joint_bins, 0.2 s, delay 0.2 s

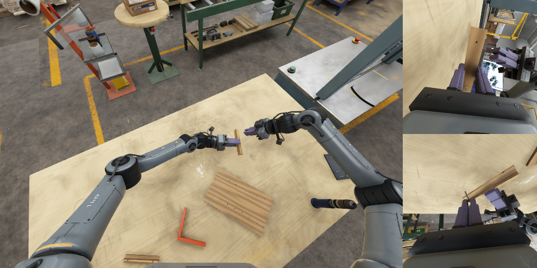R joints 48 53 -51 90 -66 -2 53, 546 -246 137, 23 50 -83, -88 48 5, 6. L joints 52 9 -90 60 -11 28 -44, 504 -194 86, 5 -97 -24, 1 -24 97, 28. Torso joints 429. Base. Head 0 64. Camera 222 0 781, 44 0 -90, 0 -100 0

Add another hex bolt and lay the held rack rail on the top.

151 113 98 108 129 146 107 0 128 129 128 130 128 127 128 0 127 128 128 128 128 128
